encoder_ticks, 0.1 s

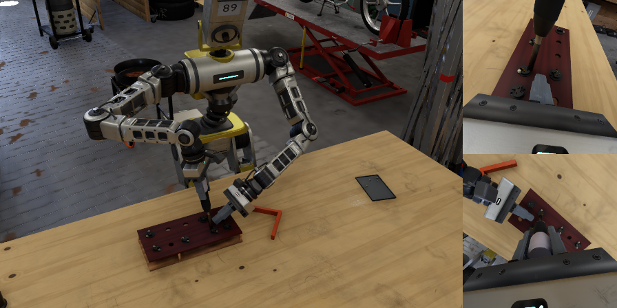R joints 78 61 -77 112 -94 83 -1, 433 -229 959, 11 16 -98, 79 -62 -1, 34. L joints 45 7 -73 74 -98 36 -47, 419 -184 818, 4 -85 -53, -100 -4 -1, 0. Torso joints 418. Base. Camera 1428 -606 1794, -76 36 -55, 42 91 0
2939,2738,1170,3325,984,2994,2034,34,2558,2127,1215,2894,937,2460,1517,0,418,0,0,2048

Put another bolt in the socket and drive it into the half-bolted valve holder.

2931,2751,1171,3333,988,2985,2023,0,2548,2117,1196,2858,924,2465,1512,0,424,0,0,2048
